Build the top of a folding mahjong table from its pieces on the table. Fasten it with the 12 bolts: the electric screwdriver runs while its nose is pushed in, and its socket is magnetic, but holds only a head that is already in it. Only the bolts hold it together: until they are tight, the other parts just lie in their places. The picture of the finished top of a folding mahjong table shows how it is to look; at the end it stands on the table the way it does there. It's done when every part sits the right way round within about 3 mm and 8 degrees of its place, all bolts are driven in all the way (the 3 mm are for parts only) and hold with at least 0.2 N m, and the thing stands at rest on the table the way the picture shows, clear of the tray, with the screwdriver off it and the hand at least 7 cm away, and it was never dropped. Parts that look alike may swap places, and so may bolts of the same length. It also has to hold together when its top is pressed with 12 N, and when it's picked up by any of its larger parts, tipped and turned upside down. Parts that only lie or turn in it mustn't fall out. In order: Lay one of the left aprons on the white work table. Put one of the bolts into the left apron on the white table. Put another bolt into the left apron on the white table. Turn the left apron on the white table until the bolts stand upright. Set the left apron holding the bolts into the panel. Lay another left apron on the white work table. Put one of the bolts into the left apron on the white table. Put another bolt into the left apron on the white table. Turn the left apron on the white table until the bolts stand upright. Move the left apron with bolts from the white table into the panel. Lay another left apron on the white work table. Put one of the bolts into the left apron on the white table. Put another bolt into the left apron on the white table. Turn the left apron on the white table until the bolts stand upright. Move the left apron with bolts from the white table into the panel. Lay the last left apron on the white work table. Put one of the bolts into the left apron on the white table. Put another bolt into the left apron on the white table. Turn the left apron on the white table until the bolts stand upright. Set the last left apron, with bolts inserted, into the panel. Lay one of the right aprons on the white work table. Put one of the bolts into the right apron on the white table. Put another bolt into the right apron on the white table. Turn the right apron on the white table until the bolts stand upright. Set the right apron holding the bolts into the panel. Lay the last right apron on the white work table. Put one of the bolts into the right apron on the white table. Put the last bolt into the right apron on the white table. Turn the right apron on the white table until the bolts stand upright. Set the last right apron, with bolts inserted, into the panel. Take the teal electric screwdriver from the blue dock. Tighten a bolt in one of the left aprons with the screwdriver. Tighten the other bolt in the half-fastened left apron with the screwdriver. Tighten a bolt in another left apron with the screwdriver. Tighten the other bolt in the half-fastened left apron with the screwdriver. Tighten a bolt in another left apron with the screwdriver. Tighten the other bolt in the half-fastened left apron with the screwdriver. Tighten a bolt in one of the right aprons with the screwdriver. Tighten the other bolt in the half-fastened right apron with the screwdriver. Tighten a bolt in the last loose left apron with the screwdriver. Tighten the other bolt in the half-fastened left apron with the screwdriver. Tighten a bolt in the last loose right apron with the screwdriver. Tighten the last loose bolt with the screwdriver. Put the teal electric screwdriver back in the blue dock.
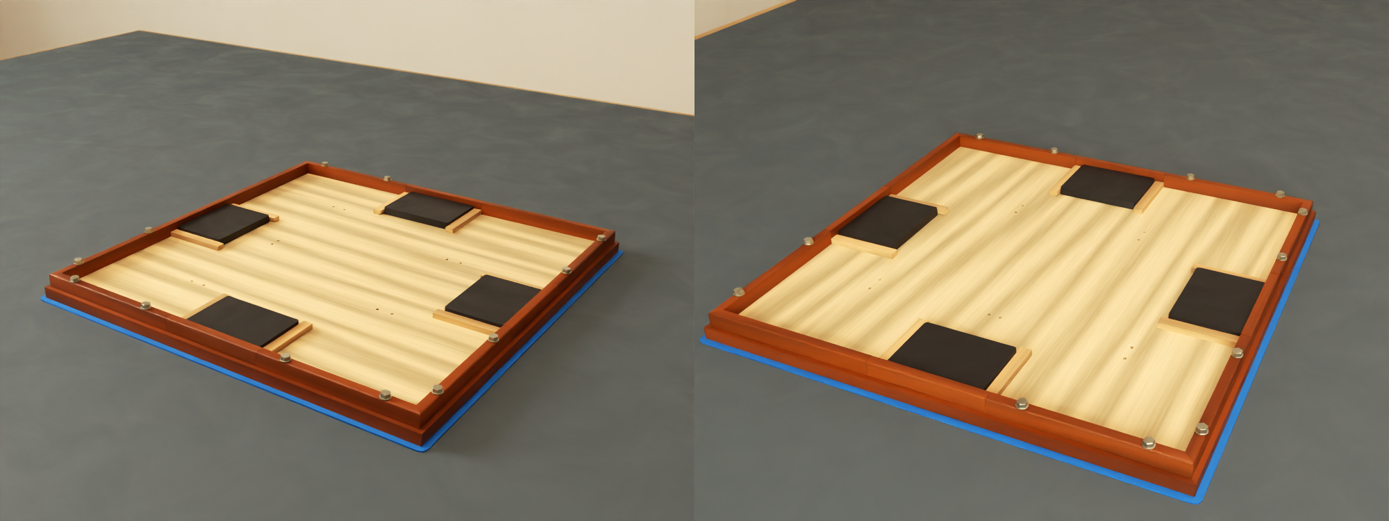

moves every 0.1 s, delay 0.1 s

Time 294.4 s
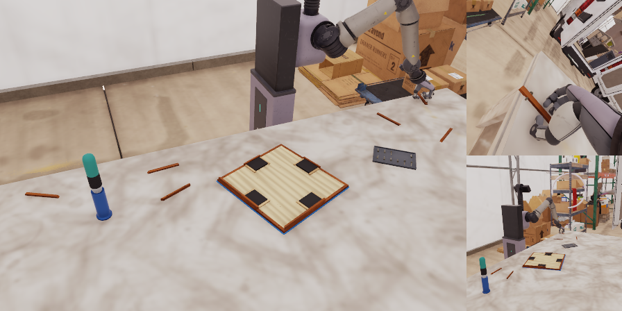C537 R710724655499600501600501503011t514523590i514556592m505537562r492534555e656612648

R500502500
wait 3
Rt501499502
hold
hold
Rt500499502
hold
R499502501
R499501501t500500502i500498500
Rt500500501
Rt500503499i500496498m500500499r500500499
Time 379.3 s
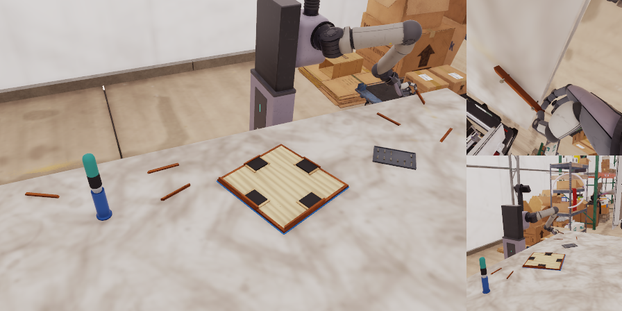C537 R710719669598489485511599505000t516531590i517548591m506538553r492536547e667640634

R498501501502502493500e503507509
R498503501
R498503501e502499512
R499503501t502510494e502497513
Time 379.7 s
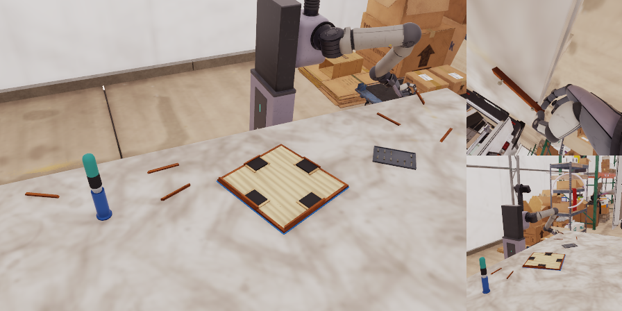C537 R709720669597484483518598507000t516531590i517548591m506538553r492536547e668642637

R499503501i500492496
Re501496512
hold
R499500500e500494511
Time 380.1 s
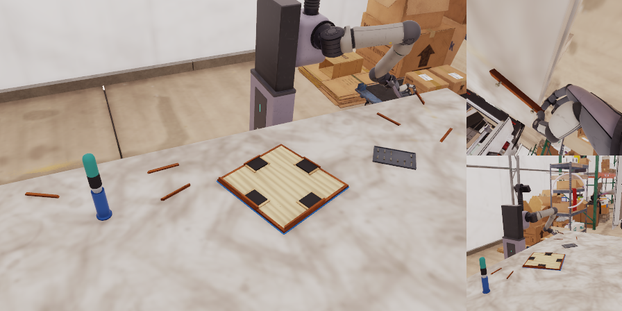C537 R709721669597484483518598506000t515531590i515549592m506538553r492536547e669641642

hold
hold
hold
hold
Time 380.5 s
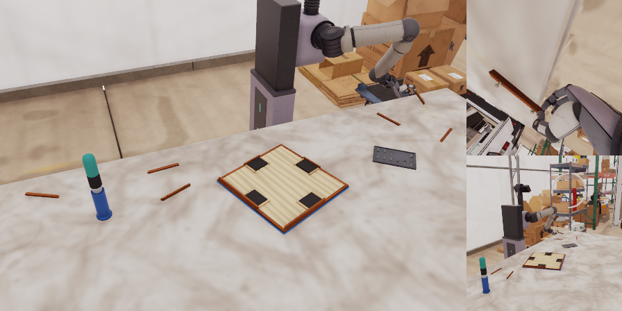C537 R709721669597484483518598506000t515531590i515549592m506538553r492536547e669640643

hold
R499499501t502509495i501493496
Rt502507496i501495497
Rt502506497i501496498
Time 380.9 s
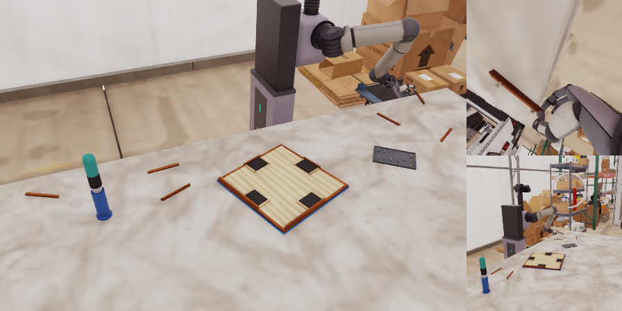C537 R709721669597484483518598506000t515531590i515549592m506538553r492536547e669640643

Rt502505497i501497498
Rt501504498i500497499
Rt501503498m500500501r500500501
Ri500498499
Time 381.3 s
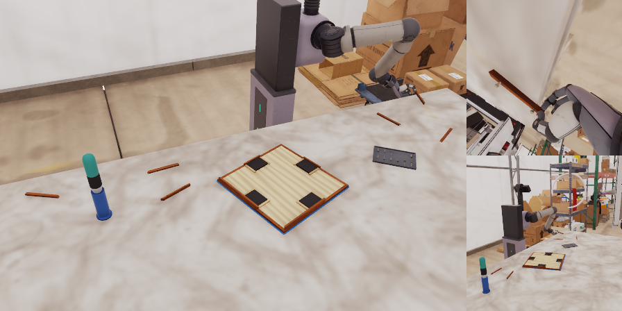C537 R709721669597484483517598506000t515531590i515549592m506538553r492536547e669640643

Rm500500502r500500502
Rt500502499r500499502
Ri500499499r500500501
Rt500501500i500499500m500500499r500500499
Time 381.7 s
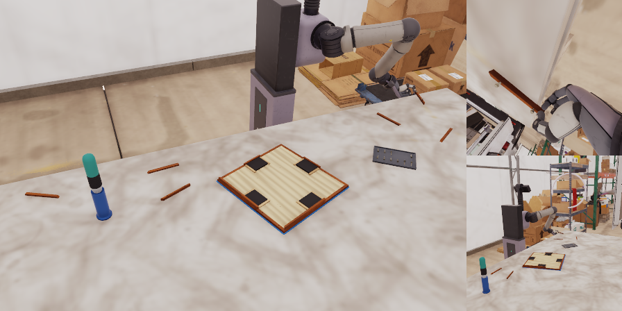C537 R709721669597484483517598506000t515531590i515549591m506538555r492535549e669640643

Rt500499500i500501500
hold
Rt500499500i500501500
Rt500499500i500501500m500500502r500500501
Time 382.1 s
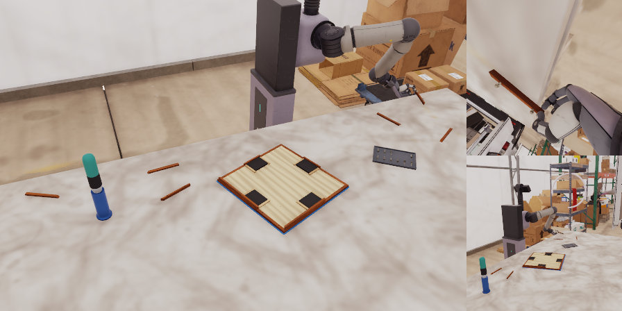C537 R709721669597484483517598506001t515530590i515550591m506538554r492536548e669640643

Rm500499505r500499504
Rt500499500m500499506r500499505
Rm500500505r500499505
Rm500500504r500499504
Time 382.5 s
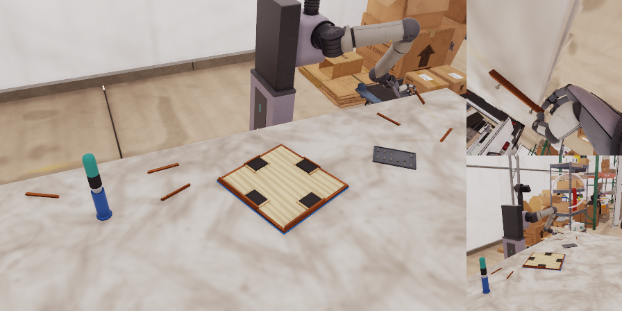C537 R709721669597484483517598506002t515529590i515551591m506537560r492534553e669640643

hold
hold
hold
hold
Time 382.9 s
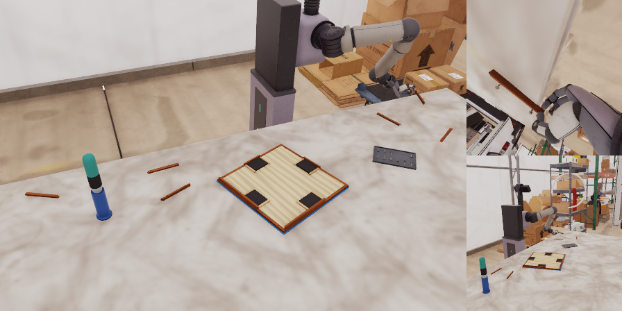C537 R709721669597484483517598506002t515529590i515551591m506536562r492534555e669640643

hold
hold
hold
hold
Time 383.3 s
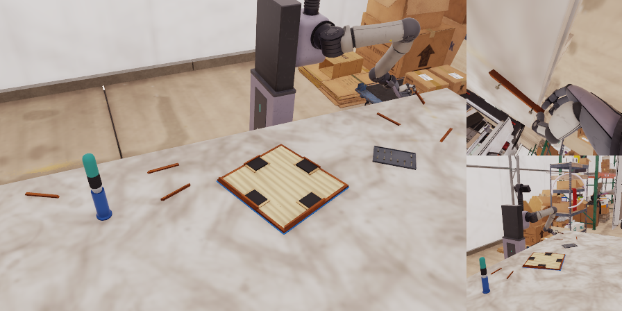C537 R709721669597484483517598506002t515529590i515551591m506536562r492534555e669640643

hold
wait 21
Rt499497500i499503500
Rt499494500i499505500
hold
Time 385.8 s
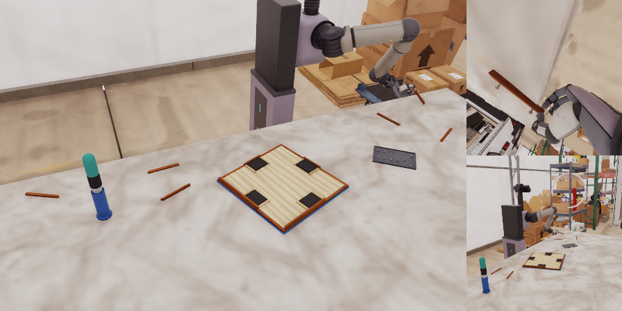C537 R709721669597484483517598506006t515526590i515553591m506537562r492534555e669640643

hold
Rt500499501
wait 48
R497500501
R493500502
R487501503
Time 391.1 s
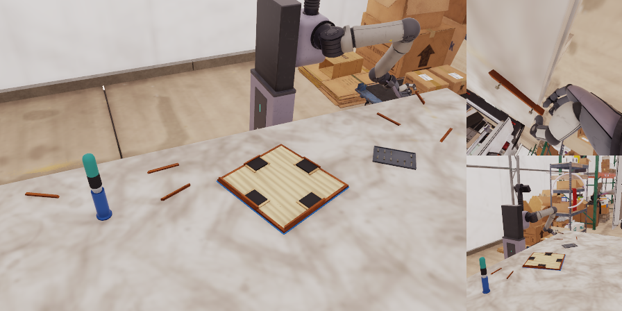C537 R709721669597484483518598506010t514523591i514556591m506537562r492534555e669640644

R483501504500500501500e500499510
R483498503500501506500e497488510
R486494503500502513500
R492488502501504523500
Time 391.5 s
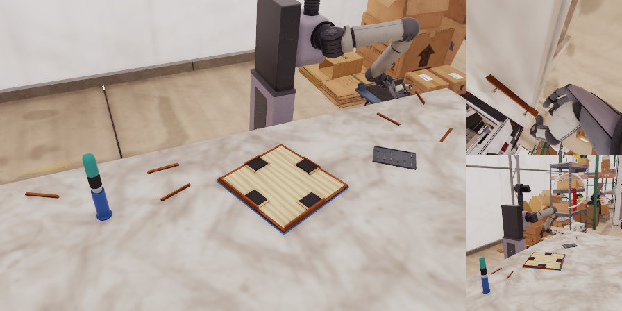C537 R704722670598486483515599506010t514523591i514556591m506537562r492534555e669639646

R496484501501505530500
R499481501502505535500
R501480501503504536500e478460477
R505481501506503536500
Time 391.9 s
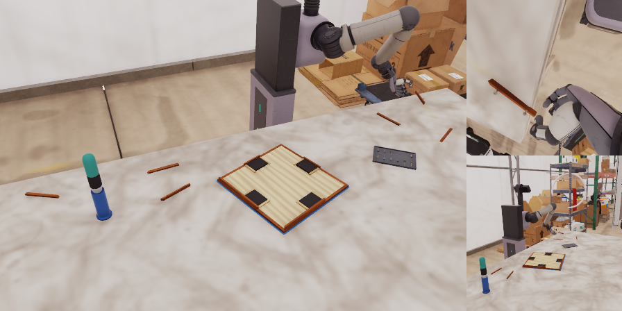C537 R702718670596517478484599506010t514523591i514556591m506537562r492534555e664626640

R508483501508502536500e485486472
R511484500510501536500
R512485500510500536500
R512486499510500536500
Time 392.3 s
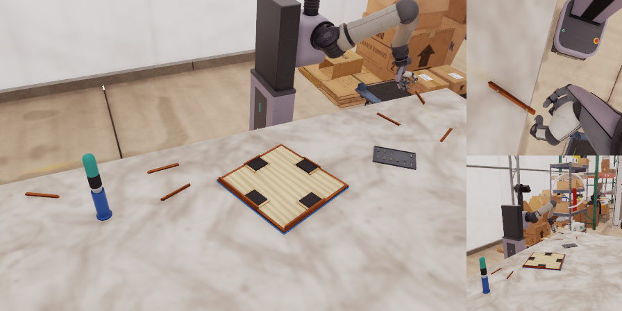C537 R704713670576561479440579515010t514523591i514556591m506537562r492534555e658620628

R511487499510499536500
R509488497509495536500
R507490495508491534500
R505492493506486532500
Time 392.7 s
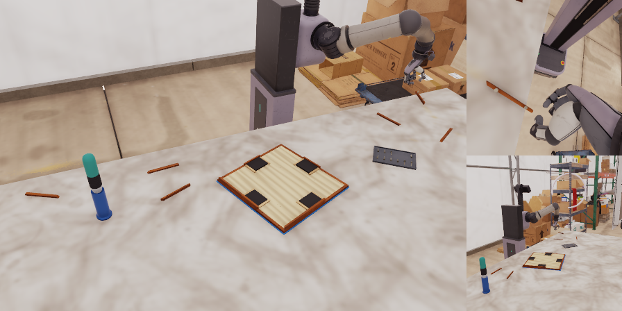C537 R707710670548587487416550520010t514523591i514556591m506537562r492534555e661627626

R503494492504484530500
R502495492503484526500
R502496493502486521500
R501497495502489515500
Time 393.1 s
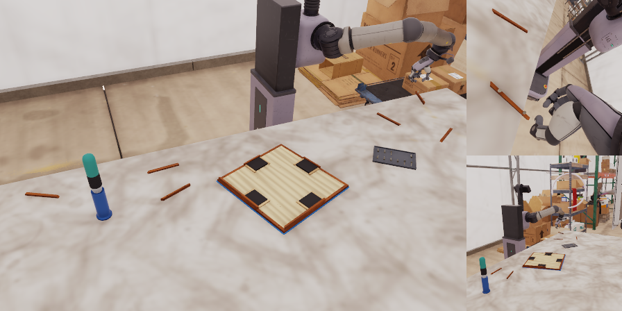C537 R708708667511599499401511504010t514523591i514556591m506537562r492534555e667638635

R500498497501493510500
hold
hold
hold
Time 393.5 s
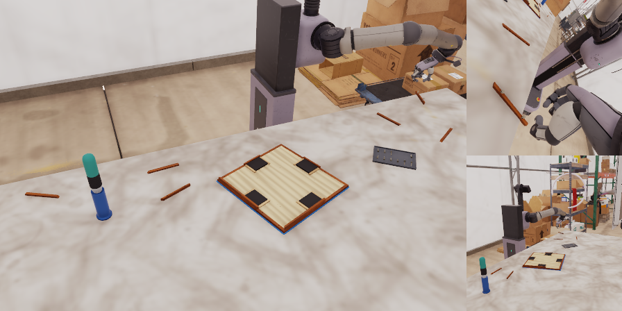C537 R708708666499600501400499496010t514523591i514556591m506537562r492534555e668641639

hold
R499499500
hold
Rt500499501i500502502m500500501
Rt500493508i500509510m499501512
Rt500482513i502521514m498510529
Rt501472511i502528509m499535539
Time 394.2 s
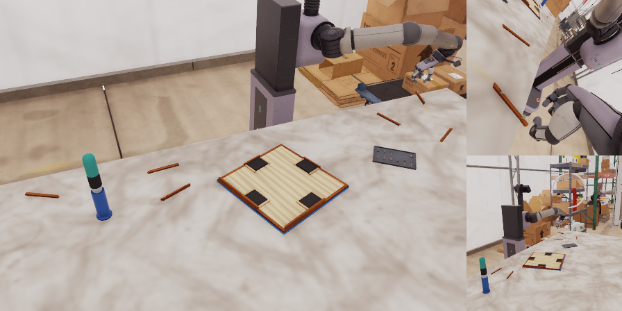C537 R708708666499600501400499496018t514519596i514562599m505536570r492534555e668641639

Rt500474504i504522502m500547529
Rt498484500i505511499m502542513
Rt498493499i504504499
Rm501510500
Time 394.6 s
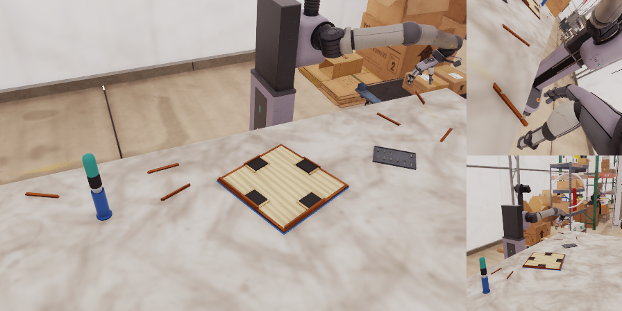C537 R708708666499600501400499496081t513490603i520588604m505586606r492534555e668641639

hold
Rt500511501i500489501m500492500
R499501501500499500500i500484501m500488500
R499504501t500513501i500486501m500489500
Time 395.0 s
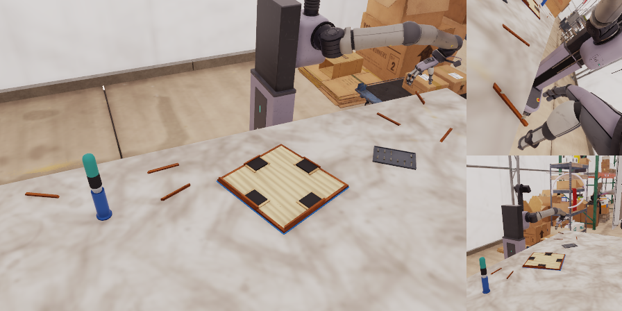C537 R708708666499600501400499496070t513498605i520579605m506582606r492534555e668641639

R499506501t500511500i500488500m500489500
R499507500t500511500i500488500m500488500
R499507500t500511500i500489500m500488500
R499506500t500511500i500488500m500488500
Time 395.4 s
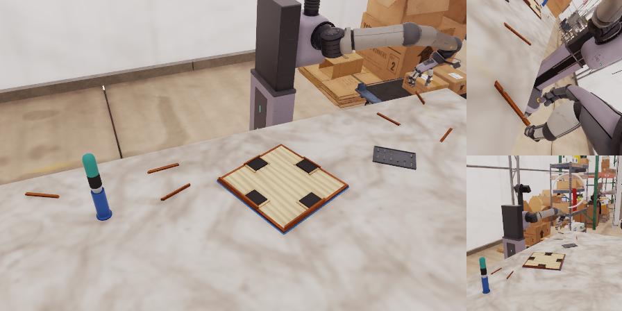C537 R708710666499600501400499495045t513509605i520565605m505570606r492534555e669642639

R499505500t500510500i500488500m500487500
R499504500t500510500i500494500m500487500
Rt500510500i500495500m500494500
Rt500505500m500496500
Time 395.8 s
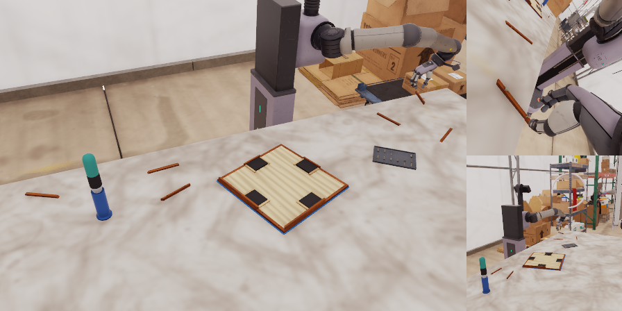C537 R708712666499600501400499495018t513523605i520553606m505554606r492534555e669644639

R499499501t500501499m500498499
R499499501t500502500
hold
hold
hold
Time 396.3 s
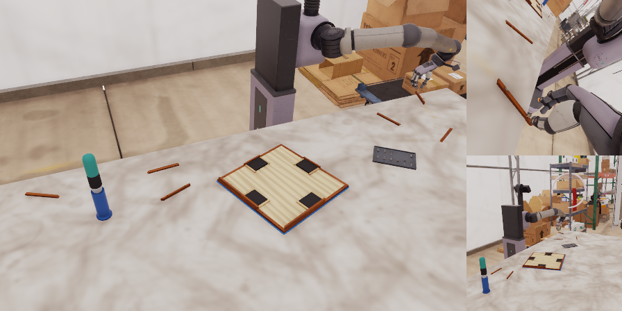C537 R708712666499600501400499495012t513527605i520551606m505552605r492534555e669644640

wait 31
R499499500
R499499498499501500500
R499500495499502500500
R500501490500503500500
R500503485500504499500
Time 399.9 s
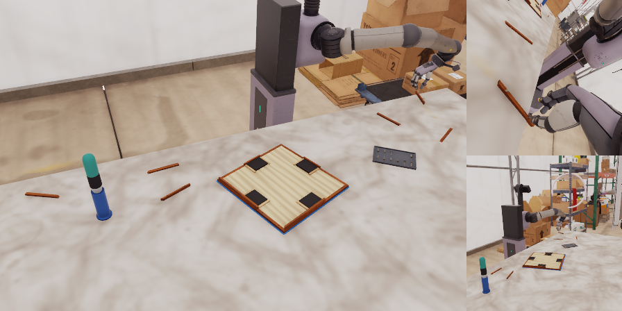C537 R708712665499600500400499496012t513527605i520551606m505552605r492534555e669644639

R500504482500505499500
R500506481500505500500
R500508484500504500500
R499511488
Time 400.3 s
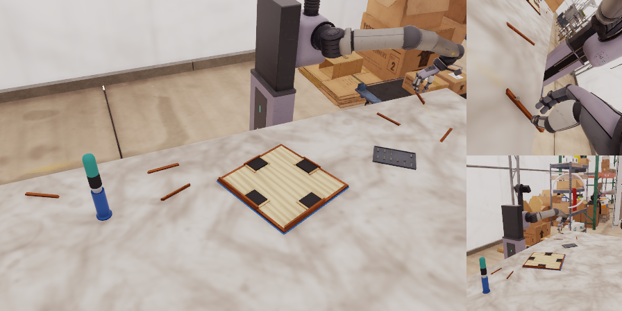C537 R708715658499600500400499503012t513527605i520551606m505552605r492534555e668645635

R499511494
R498510497
R499508500
R499506501
